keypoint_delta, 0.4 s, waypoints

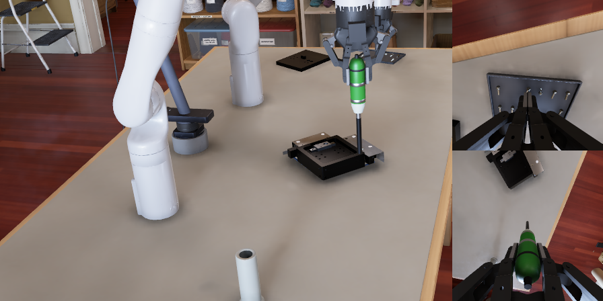R 209 520 1345, 0 100 0, 100 0 -9, 31. L 443 820 2340, -6 99 -10, 84 0 -54, 0. Camera 851, -5 44 90, 99 12 0

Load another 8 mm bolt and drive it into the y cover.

R500499500531500497469500503 L500504500499500498499500498
